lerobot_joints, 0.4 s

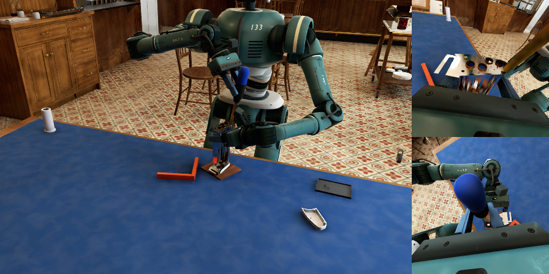R joints 84 20 -75 113 80 -69 18, 388 95 304, 16 59 -79, 96 -26 0, 34. L joints 36 30 -44 83 -66 83 -84, 406 45 137, -38 -86 -34, -92 40 0, 75. Torso joints 405. Base. Camera 1423 457 670, -81 -37 -44, -42 91 1
{"right_j1.pos": 84.3, "right_j2.pos": 20.5, "right_j3.pos": -74.7, "right_j4.pos": 113.1, "right_j5.pos": 79.7, "right_j6.pos": -68.6, "right_j7.pos": 18.0, "right_grip.pos": 31, "left_j1.pos": 36.1, "left_j2.pos": 30.4, "left_j3.pos": -44.3, "left_j4.pos": 83.0, "left_j5.pos": -65.8, "left_j6.pos": 82.7, "left_j7.pos": -84.1, "left_grip.pos": 68, "t1.pos": 405.0, "forward.pos": 0.0, "left.pos": 0.0, "turn_left.pos": 0.0}

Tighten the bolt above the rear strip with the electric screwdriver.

{"right_j1.pos": 83.9, "right_j2.pos": 21.4, "right_j3.pos": -74.5, "right_j4.pos": 114.2, "right_j5.pos": 79.2, "right_j6.pos": -68.0, "right_j7.pos": 18.0, "right_grip.pos": 0, "left_j1.pos": 36.1, "left_j2.pos": 30.4, "left_j3.pos": -44.3, "left_j4.pos": 83.1, "left_j5.pos": -65.8, "left_j6.pos": 82.7, "left_j7.pos": -84.0, "left_grip.pos": 66, "t1.pos": 405.0, "forward.pos": 0.1, "left.pos": -0.1, "turn_left.pos": 0.0}
